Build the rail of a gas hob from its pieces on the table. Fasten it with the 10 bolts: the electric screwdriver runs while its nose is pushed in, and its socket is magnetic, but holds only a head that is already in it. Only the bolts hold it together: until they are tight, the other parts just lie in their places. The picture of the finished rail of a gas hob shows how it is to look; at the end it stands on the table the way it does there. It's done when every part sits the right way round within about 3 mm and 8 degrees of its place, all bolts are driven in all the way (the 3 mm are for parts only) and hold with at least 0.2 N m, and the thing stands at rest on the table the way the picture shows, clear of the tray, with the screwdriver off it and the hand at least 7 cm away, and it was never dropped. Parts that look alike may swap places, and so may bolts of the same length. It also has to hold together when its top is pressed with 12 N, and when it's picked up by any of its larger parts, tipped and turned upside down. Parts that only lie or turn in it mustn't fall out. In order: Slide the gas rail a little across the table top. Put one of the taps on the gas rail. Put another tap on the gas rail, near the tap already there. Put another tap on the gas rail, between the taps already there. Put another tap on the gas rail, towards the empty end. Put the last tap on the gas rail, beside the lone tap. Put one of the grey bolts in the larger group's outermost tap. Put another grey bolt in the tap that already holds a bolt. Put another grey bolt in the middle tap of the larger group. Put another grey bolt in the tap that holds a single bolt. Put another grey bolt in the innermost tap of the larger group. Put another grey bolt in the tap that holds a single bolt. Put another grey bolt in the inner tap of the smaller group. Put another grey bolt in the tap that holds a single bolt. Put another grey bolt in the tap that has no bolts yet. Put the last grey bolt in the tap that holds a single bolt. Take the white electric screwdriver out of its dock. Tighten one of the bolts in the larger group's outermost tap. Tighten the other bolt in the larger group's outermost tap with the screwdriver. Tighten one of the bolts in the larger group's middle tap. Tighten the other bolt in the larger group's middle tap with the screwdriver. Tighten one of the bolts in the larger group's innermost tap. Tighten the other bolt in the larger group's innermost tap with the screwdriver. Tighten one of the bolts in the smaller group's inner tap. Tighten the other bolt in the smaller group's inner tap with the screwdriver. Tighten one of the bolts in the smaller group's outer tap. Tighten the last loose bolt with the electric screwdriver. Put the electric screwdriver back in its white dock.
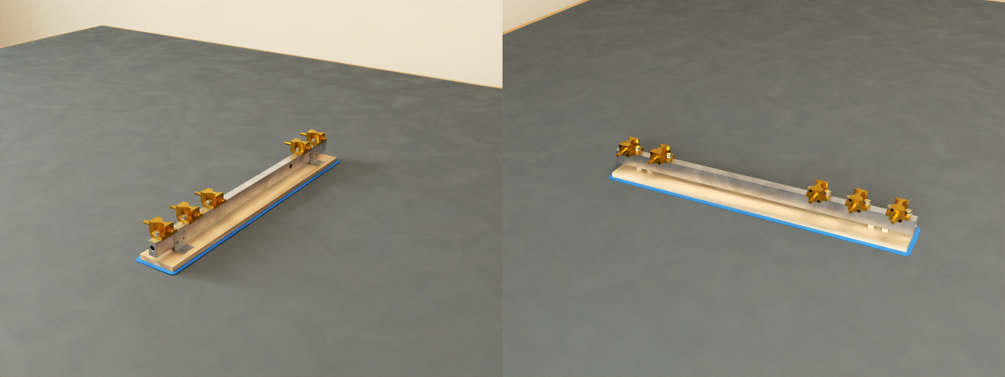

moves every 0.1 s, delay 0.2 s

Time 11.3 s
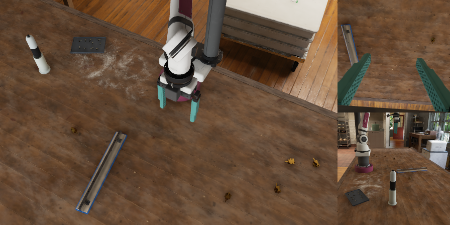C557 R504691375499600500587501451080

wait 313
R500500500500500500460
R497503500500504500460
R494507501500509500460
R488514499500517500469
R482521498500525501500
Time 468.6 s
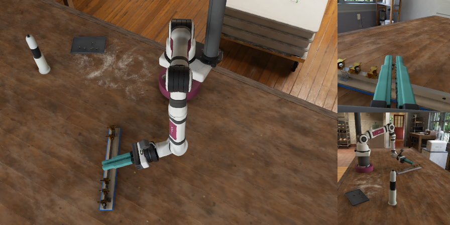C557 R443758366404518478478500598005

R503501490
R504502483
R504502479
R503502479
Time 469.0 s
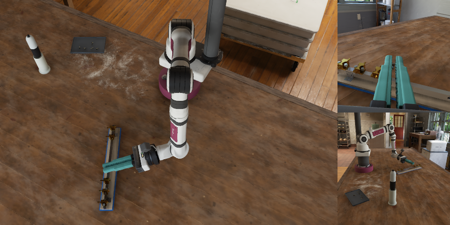C557 R444759362404518479478500598005

R503503483
R502504490
R501505497
R500504500
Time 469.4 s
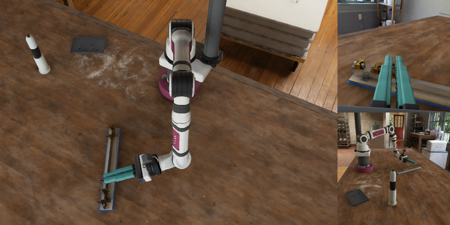C557 R445760354404518479478500598005

R500502500
R500501500
hold
R500500500500500501500
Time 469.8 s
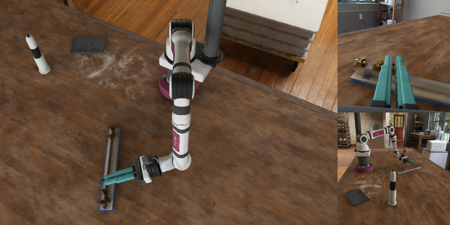C557 R445761354404518478478500598005

hold
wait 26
R500501500501500499500
R500501500502500499500
R500501500502500499500
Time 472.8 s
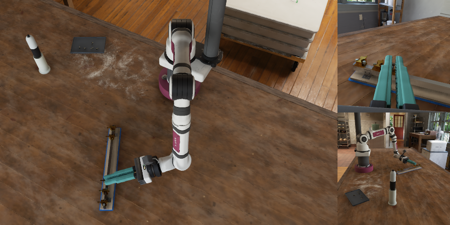C557 R445761354404518478478500598005

R500502500502500499500
R500502501
R500502501
hold
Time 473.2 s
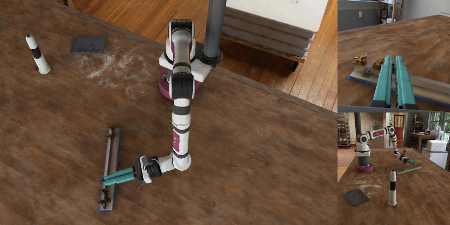C557 R445762354404520479478497597005

R500501499
hold
R500501500
hold
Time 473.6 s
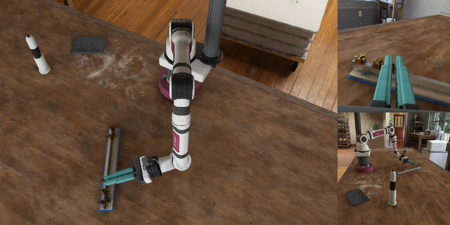C557 R445762354404519479478497597005

hold
hold
hold
hold
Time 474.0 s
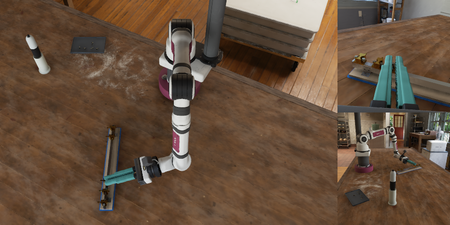C557 R445762354404519479478497597005

R500500500
R499499500
R499497500499500500500
R500495500
R500494501499500501500
